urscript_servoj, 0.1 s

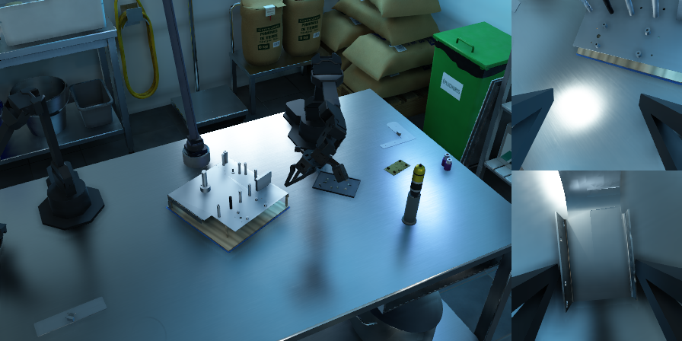R joints -76 1 137 29 33 106, 188 -756 14, 31 -14 -94, -43 -90 0, 59. L joints 25 25 68 39 78 54, 476 140 200, -10 -62 -77, -59 67 -46, 66. Camera 1635 -504 1308, -71 32 -63, 42 91 -1
servoj([-1.3207, 0.0121, 2.3919, 0.5072, 0.5709, 1.8549]) # right
rq_move(29) # right
servoj([0.4342, 0.4399, 1.1850, 0.6736, 1.3570, 0.9341]) # left
rq_move(0) # left

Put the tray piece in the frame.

servoj([-1.3205, 0.0122, 2.3920, 0.5077, 0.5698, 1.8544]) # right
rq_move(53) # right
